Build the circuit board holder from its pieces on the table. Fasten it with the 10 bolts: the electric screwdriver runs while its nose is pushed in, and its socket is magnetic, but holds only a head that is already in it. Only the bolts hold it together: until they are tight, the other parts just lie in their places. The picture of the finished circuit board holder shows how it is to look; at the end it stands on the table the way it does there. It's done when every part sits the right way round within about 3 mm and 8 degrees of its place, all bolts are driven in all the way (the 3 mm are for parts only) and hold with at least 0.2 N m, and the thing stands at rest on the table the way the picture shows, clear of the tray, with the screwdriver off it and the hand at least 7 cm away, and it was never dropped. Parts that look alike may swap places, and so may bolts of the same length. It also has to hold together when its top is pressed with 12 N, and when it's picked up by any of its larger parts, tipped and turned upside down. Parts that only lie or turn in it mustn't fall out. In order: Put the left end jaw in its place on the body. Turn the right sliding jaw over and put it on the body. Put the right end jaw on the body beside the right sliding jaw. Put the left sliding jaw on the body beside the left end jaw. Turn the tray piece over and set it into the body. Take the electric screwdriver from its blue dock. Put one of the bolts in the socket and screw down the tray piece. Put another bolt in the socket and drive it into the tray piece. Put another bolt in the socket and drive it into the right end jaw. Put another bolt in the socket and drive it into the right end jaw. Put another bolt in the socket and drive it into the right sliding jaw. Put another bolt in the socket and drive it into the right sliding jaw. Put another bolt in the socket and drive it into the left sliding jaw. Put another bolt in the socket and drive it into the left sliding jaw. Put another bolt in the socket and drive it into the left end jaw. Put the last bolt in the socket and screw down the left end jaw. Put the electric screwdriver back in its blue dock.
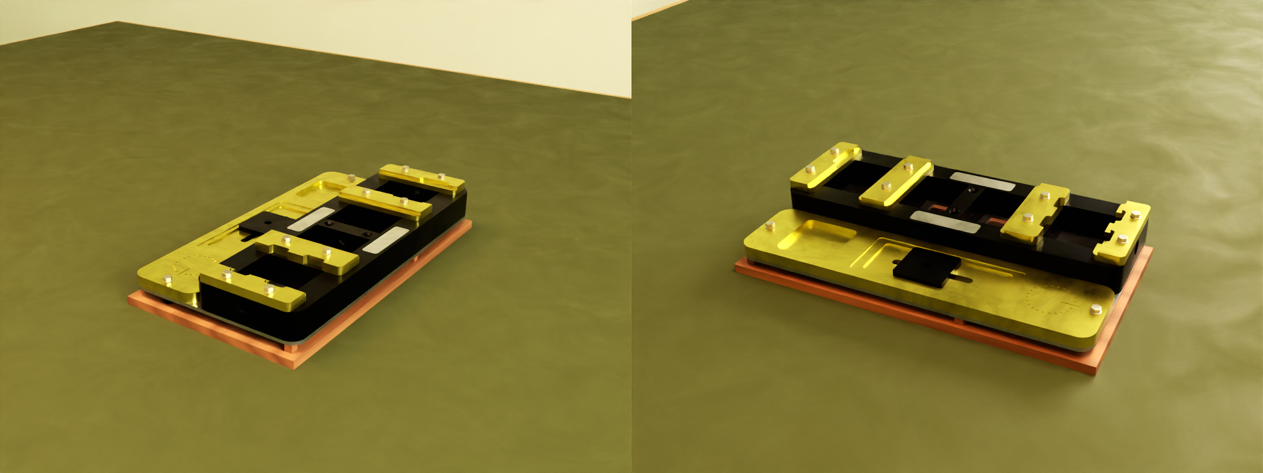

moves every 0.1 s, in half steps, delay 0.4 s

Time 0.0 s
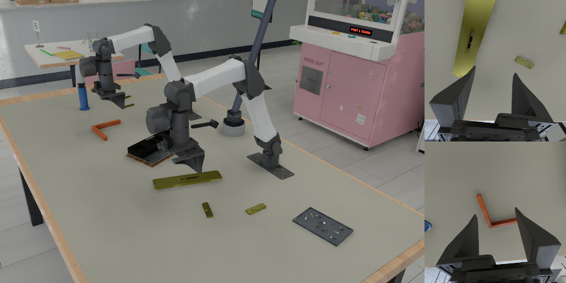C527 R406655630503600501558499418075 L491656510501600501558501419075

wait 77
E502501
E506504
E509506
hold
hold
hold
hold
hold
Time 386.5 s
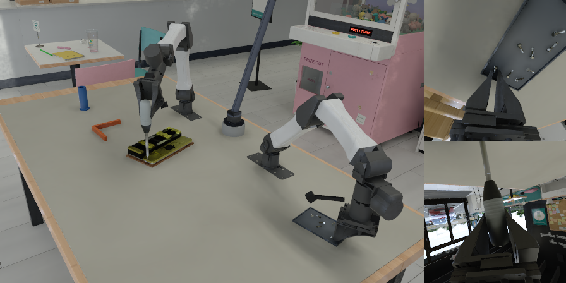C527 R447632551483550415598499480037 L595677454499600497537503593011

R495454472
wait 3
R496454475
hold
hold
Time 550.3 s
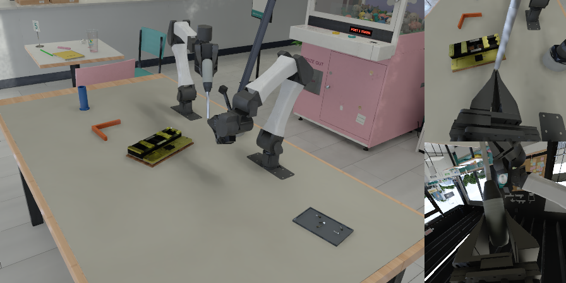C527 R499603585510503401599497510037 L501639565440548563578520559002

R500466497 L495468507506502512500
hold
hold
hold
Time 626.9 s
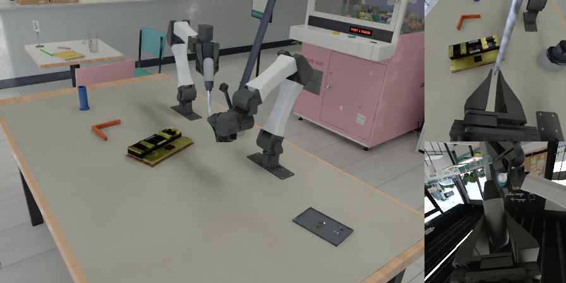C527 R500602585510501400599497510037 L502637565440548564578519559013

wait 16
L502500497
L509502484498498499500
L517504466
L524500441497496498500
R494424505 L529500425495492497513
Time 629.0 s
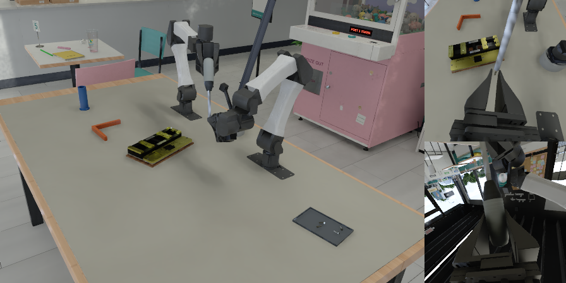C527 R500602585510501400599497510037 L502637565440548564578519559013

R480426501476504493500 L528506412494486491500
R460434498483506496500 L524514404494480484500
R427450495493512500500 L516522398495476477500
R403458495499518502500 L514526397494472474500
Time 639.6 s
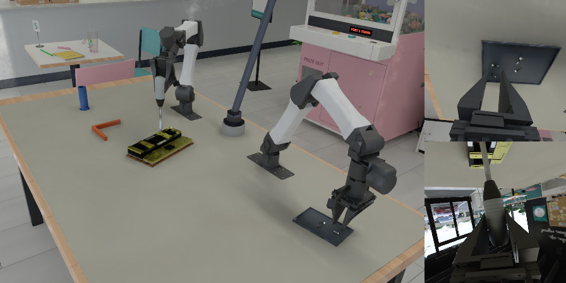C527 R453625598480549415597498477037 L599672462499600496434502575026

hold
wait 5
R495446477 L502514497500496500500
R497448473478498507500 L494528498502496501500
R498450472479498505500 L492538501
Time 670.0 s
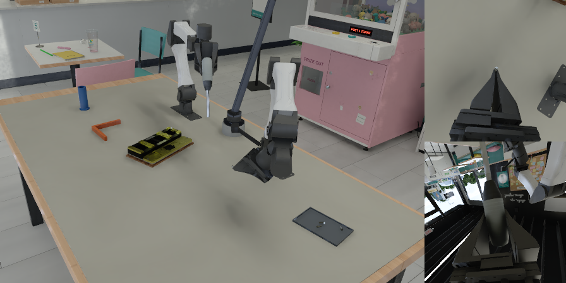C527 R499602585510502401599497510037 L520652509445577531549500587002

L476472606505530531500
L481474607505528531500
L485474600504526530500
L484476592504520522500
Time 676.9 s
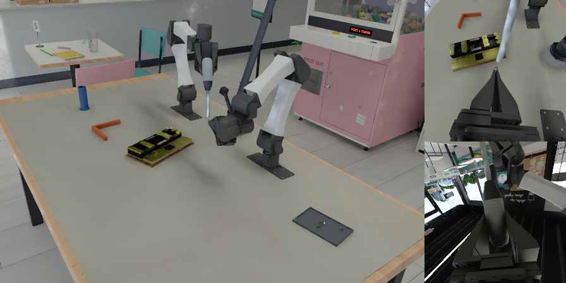C527 R499602585510502401599497510037 L501640563439548564578521559002

L501498506
L500496510500500500500
L499494512498500499500
L497488510496500499500
L497488508
L497488505
L498488503
L498490503
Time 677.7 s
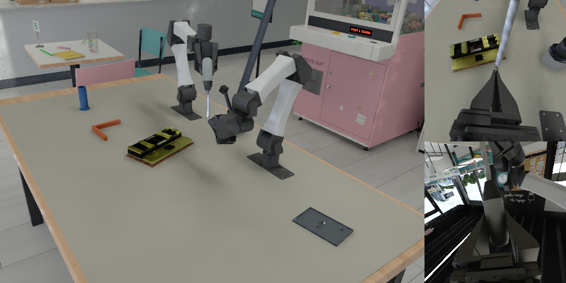C527 R499602585510502401599497510037 L501638565440548563578521559002

R500428500 L499488504499500502500
R500436500477500491500 L497482505502502504500
R500446500481500492500 L497478505504502505500
R500458500485500494500 L497474505506502509500
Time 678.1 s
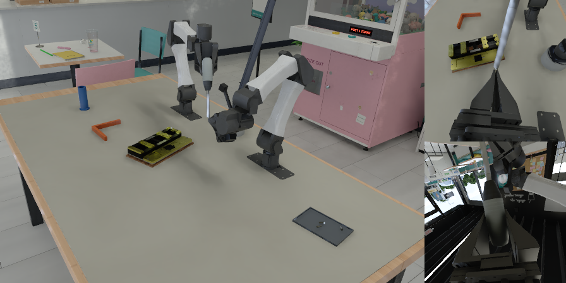C527 R499602585510502401599497510037 L501638566440550563578520559002

R500466500488500496500 L497472505
hold
R500466500
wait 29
L495472504
R501464498 L492474501
R503464500487498494500 L490474500
R504462498 L490476500
R507462500487496494500 L490476500
R506462499 L488476499503500510500
R507462500
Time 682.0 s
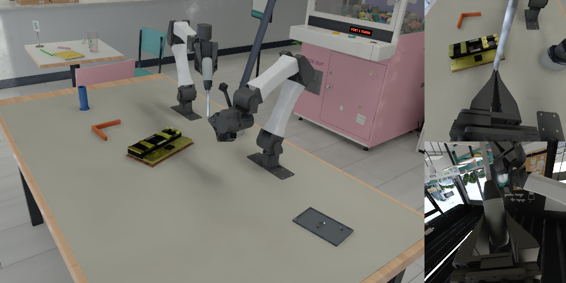C527 R499602585510502401599497510037 L501637566440549563578520559002

R500464500486500495500 L492476501506502509500
R498466499488500496500 L496476502
hold
hold
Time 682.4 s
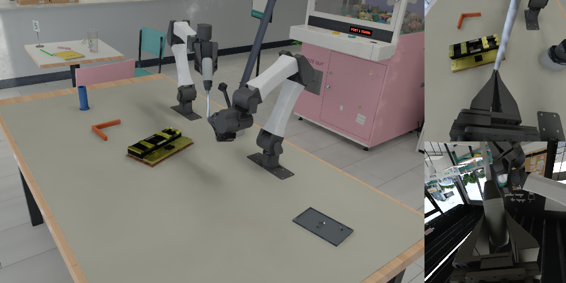C527 R499602585510502401599497510037 L501637566440549563578520559002

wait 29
L495474504
R501492498497500498500 L497462508511502513500
R504526498508498503500 L498444513516504519500
R503560500520498507500 L499424519523506523500
R502592501532498510500 L500406524530508531500
R500602503535498513500 L498402523530508534500
R500602503 L497404522
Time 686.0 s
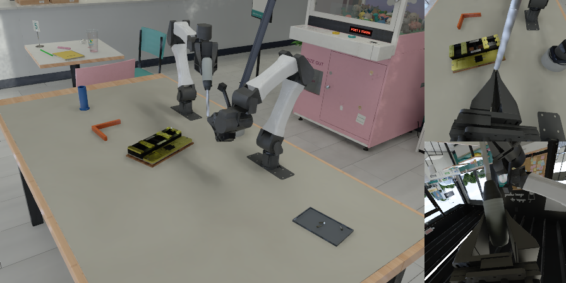C527 R499602585510502400600497509037 L501637566440549564579519559002

R500572500526500509500 L494420515520504527500
R501532498510500503500 L491440509513502519500
R501492498497500498500 L492462504508502513500
R498452499483500493500 L494478501503500507500
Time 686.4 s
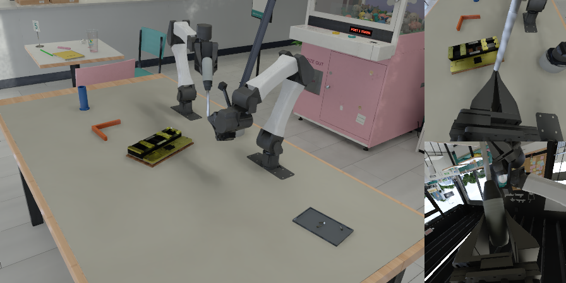C527 R499602585510503401599498510037 L501636567441547566579518558002

R497438500479500492500 L496484499499500504500
R502436501 L496484499
hold
R499438502479500492500
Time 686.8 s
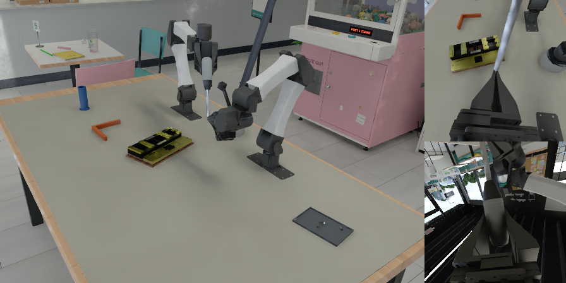C527 R498601585509502400600497509037 L501636566441549564579519559001

hold
hold
hold
R500438500
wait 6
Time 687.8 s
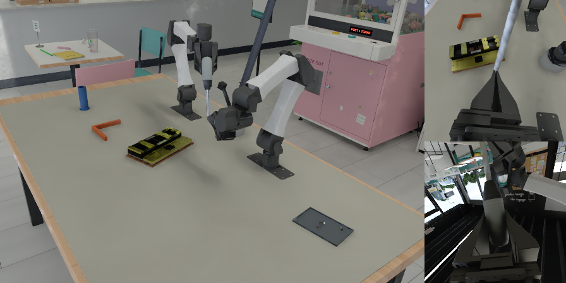C527 R498601585509502400600497509037 L501636566440549563578519559001

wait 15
L497486500
R499430502477500491500 L497490500500502503500
R499422502474500489500 L498494499500500500514
R500418503 L498496499500500500512
R500418503471500489500
hold
hold
hold
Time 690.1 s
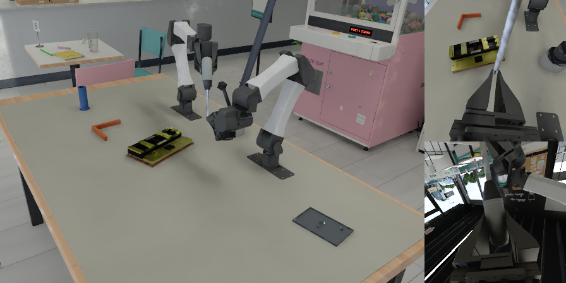C527 R499601585510502400600497509037 L501636566440549563578519559013

hold
hold
hold
hold
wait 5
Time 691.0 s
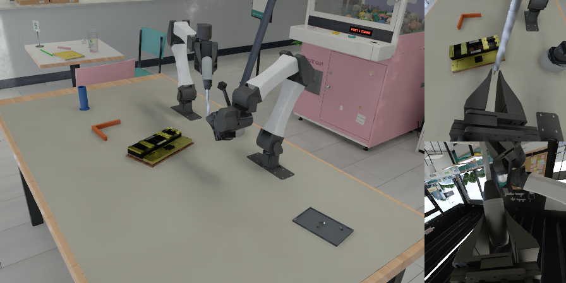C527 R499601585509501400600497509037 L501636566440549563578519559013

hold
hold
hold
hold
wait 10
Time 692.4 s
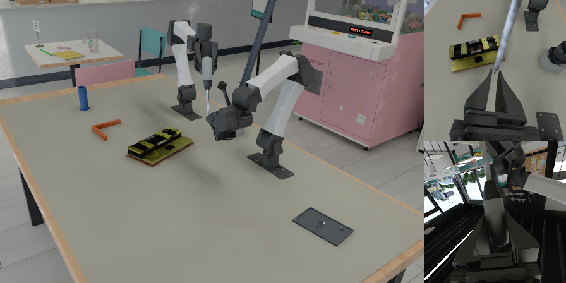C527 R499601585509501400600497509037 L501636566440549563578519559013

hold
L500496497
L504494483500498500500
L513494468499498502500
L526498442497496500500
R497420500474500489500 L538502426493496500514
R487420491476502493500 L538510412480500501500
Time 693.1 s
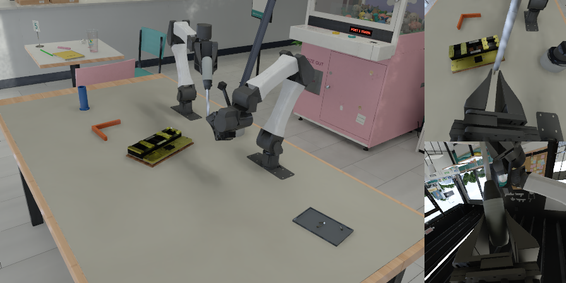C527 R499601585509501400600497509037 L501636565440550563578519559013

R475424480479504495500 L530518409470504504500
R462428471483508496500 L520522421469504502500
R458432470485510497500 L514524436473504500500
R458434470485510497500 L513522448476504500500
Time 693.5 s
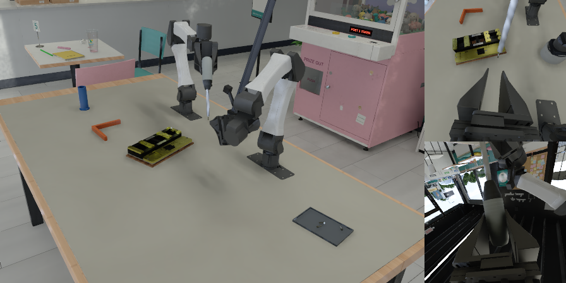C527 R498601585509502400600497509037 L507638553439553559577522560027

R456438469487510498500 L515522444473504500500
R439446462491512499500 L525528427467506498500
R420454458496516499500 L533536408462508495500
R402462458500518500500 L541542397459508493500
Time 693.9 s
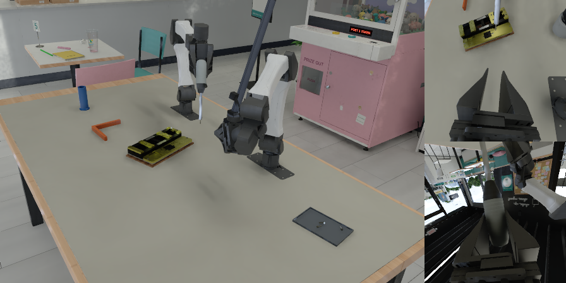C527 R491604580504509401600499504037 L510642540440562550578533553027

R395468462501518498500 L548544397458510490500
R391470464502518497500 L556544400460510487500
R389470466502518497500 L563542400463510486500
R393466471500518497500 L571540403466510486500
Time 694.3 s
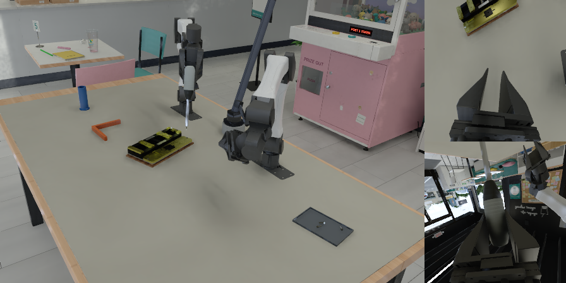C527 R478610575495523403600501495037 L515648526443573538581541542027

R401466477497516498500 L577538405468512482500
R418462481493512500500 L582534409471512482500
R438462480488508499500 L586530414474512481500
R458466480484506501500 L592530418475510480500
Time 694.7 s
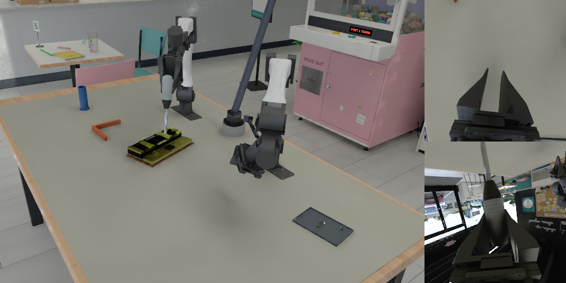C527 R458618572485540410599500483037 L526655509451584523586543527027

R473468479 L598530425479510478500
R484458481477502505500 L601530434480510476500
R489450485475500507500 L603530441482510477500
R492446487475500507500 L611530444485512477500
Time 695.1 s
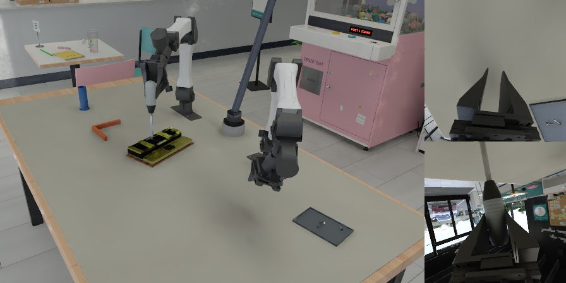C527 R447623572480549415597498476037 L541661493463592511592536514027

L615530445487512476500
L617530448490510476500
L616526455490510476500
L602520460493508478500
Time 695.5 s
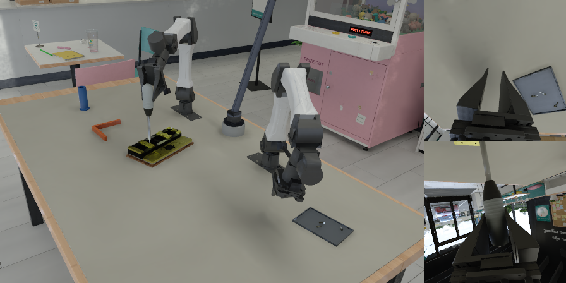C527 R445626573479549415597499475037 L560666483477597502597523505027

L585516467496506482500
L566512476498504486500
L552512483498504489500
L534508487
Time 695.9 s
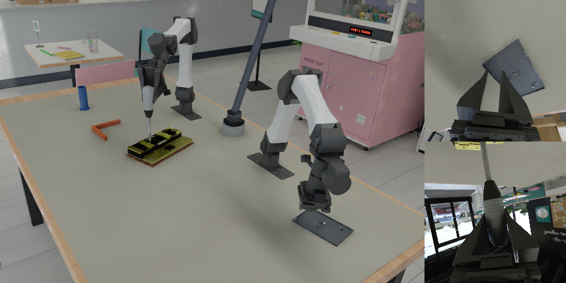C527 R445627573479550416597498475037 L580670475492600498600508497027

L519506491
hold
hold
hold
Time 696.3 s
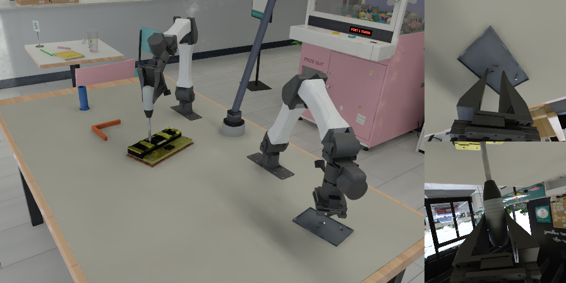C527 R445627573479550416597498475037 L589672472498600497600502495027

hold
hold
hold
hold
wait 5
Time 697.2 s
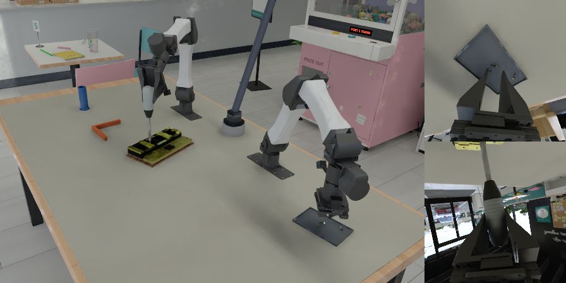C527 R445627573479550416597498475037 L590672472498600497600502495027

hold
hold
hold
hold
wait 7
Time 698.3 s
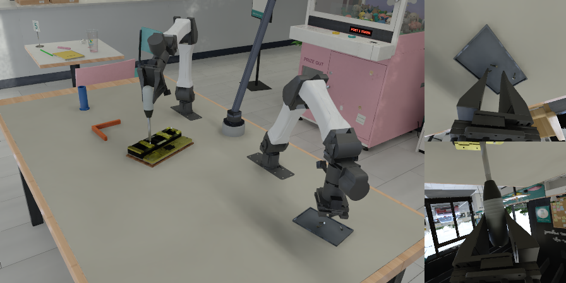C527 R445627573479550416597498475037 L590672472498600497600502495027

hold
hold
hold
hold
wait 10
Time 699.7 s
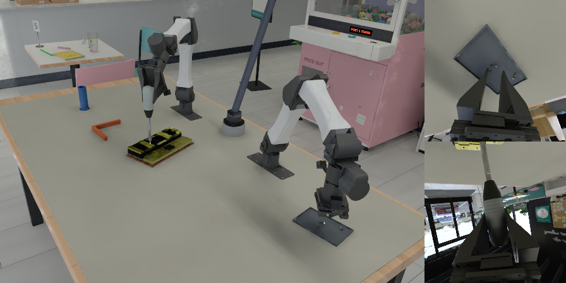C527 R445627573479550416597498475037 L590672472498600497600502495027

hold
hold
hold
hold
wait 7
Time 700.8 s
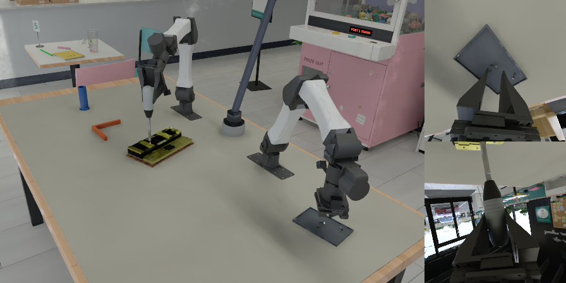C527 R445627573479550416597498475037 L590672472498600497600502495027

hold
hold
hold
hold
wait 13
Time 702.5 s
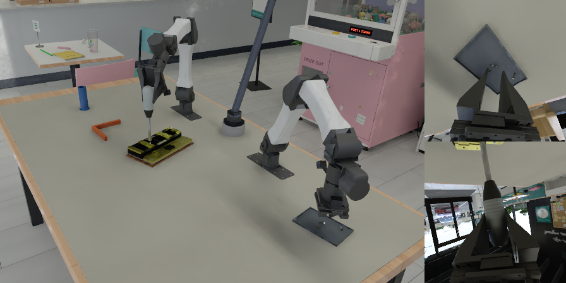C527 R445627573479550416597498475037 L590672472498600497600502495027

hold
hold
hold
hold
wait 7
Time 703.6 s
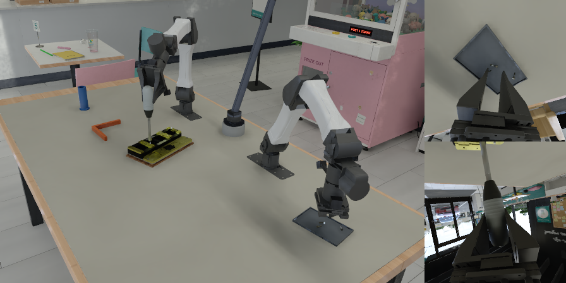C527 R445627573479550416597498475037 L590672472498600497600502495027

hold
hold
hold
hold
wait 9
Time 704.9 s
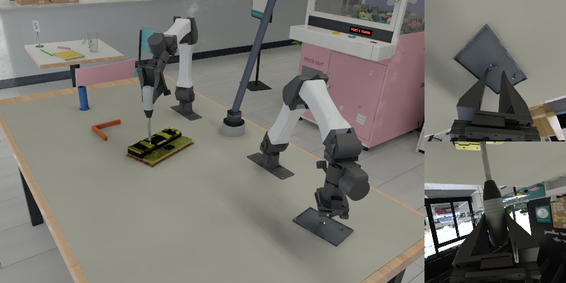C527 R445627573479550416597498475037 L590672472498600497600502495027

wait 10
R492428480473500508500 L502512497501504498500
R493434478475500507500 L498522499503506500500
R492440477 L497530500
R490444476477502505500 L493532503503504500500
R490446476478500507500 L493532503
R490448476 L495530504
R491448474 L498528503
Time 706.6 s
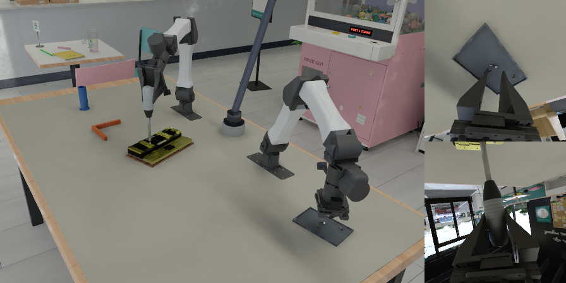C527 R445627573479550416597499475037 L589673472498600497600502494027

R490450473 L498524503
L498522503
R491448474 L497522505
R491448474478502507500 L497518505504502501500
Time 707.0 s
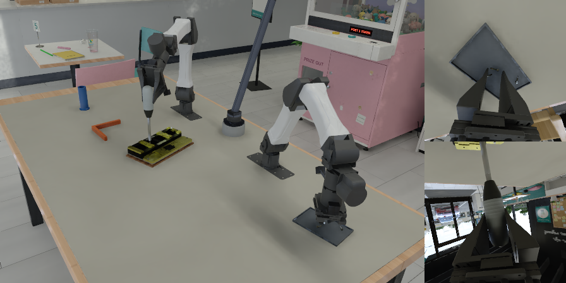C527 R445627573479550416597499475037 L589677472498600497600501493027

R489450475 L497518505504502501496
R487450474479502505500
hold
R490452473 L497518505504502501496
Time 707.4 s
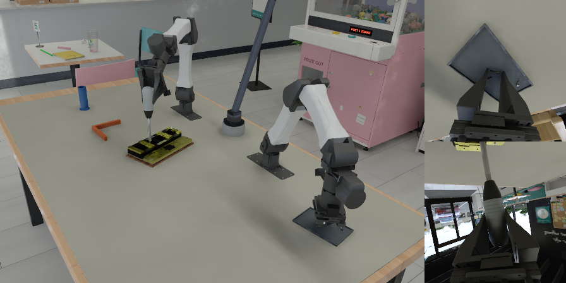C527 R446627573479550416597499475037 L589678472498600497600501493027

hold
R490454473 L497518505504502501496
R488456472481500506500
L497518505504502501496
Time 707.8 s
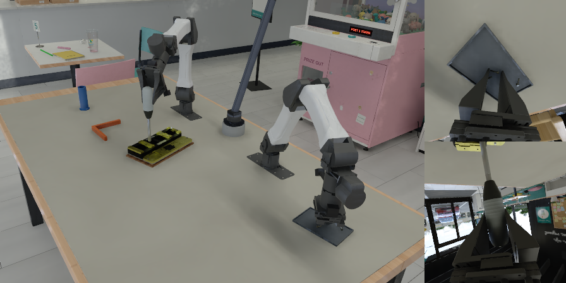C527 R445627573479550416597499475037 L589678472499600497600501493019

R487456474
R487458474
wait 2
R489458475482500504500
hold
